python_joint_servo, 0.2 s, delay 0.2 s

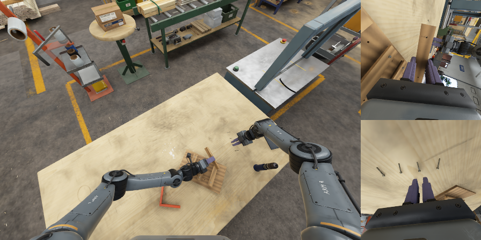R joints 60 38 -114 40 -45 39 -5, 459 -400 47, -13 41 -90, -95 -30 0, 14. L joints 29 10 -101 75 19 -10 -52, 333 -204 99, 40 -82 -41, 17 -37 91, 28. Torso joints 577. Base. Head 0 64. Camera 222 0 929, 44 0 -90, 0 -100 0
right.servo_j([1.044, 0.664, -1.992, 0.693, -0.793, 0.679, -0.096])
right.gripper.move(0.014)
left.servo_j([0.500, 0.179, -1.761, 1.317, 0.335, -0.171, -0.910])
left.gripper.move(0.028)
torso.move(0.577)
base.move(0.000, 0.000, 0.000)
head.move(0.002, 1.118)

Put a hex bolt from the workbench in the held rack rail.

right.servo_j([1.030, 0.642, -2.000, 0.657, -0.781, 0.697, -0.097])
left.servo_j([0.500, 0.181, -1.761, 1.318, 0.335, -0.170, -0.908])
left.gripper.move(0.000)
head.move(0.004, 1.118)
